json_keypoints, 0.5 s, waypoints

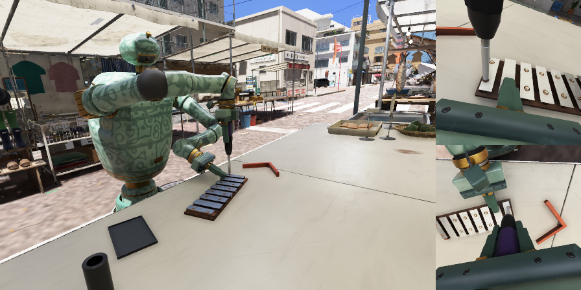R 521 9 172, 0 0 -100, 1 100 0, 29. L 511 -34 33, 88 0 -47, 0 -100 1, 0. Base. Camera 874 -787 374, -43 87 -25, 90 44 -5
{"right": {"points": [521.2, 9.0, 291.9, 521.0, -15.7, 172.0, 521.4, 33.0, 171.8]}, "left": {"points": [404.7, -34.2, 88.9, 510.8, -44.3, 32.7, 510.7, -24.3, 32.6]}, "base": [0.0, 0.0, 0.000]}

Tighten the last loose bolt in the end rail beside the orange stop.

{"right": {"points": [523.0, 8.0, 287.2, 522.5, -10.4, 167.1, 522.5, 28.0, 167.3]}, "left": {"points": [406.4, -34.4, 80.7, 510.4, -43.4, 20.6, 510.1, -23.4, 20.5]}, "base": [0.0, 0.0, 0.001]}
